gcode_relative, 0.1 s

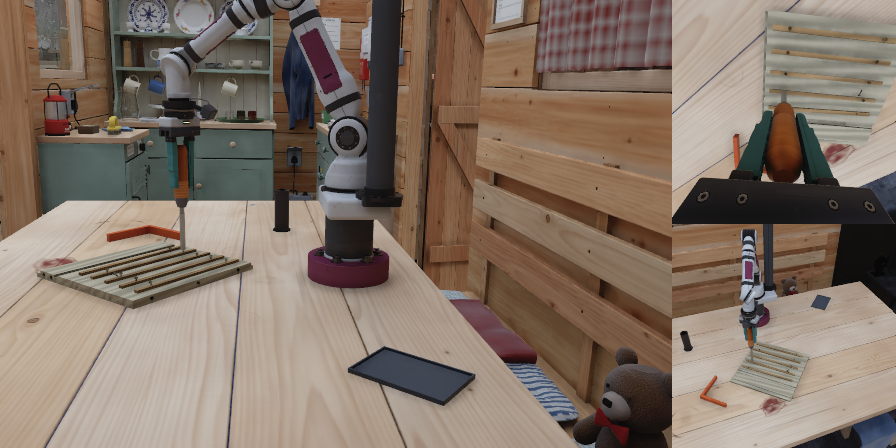R 350 -123 939, 0 0 -100, 66 75 0, 30. Camera 188 1221 1149, -13 -97 -22, -99 12 2

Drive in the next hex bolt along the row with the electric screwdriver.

G91 G1 X-0.2 Y0.0 Z-0.6 A0.0 B0.0 C0.0 S0.0
